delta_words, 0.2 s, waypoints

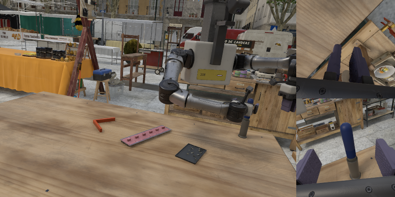R 522 286 1009, 61 0 79, 79 0 -61, 94. L 635 244 863, 0 100 0, 98 0 21, 18. Base. Camera 501, 2 28 96, 100 -9 0

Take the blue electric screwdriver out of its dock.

R right 5 down 7 away 7 close 34 L right 0 tipaway 0
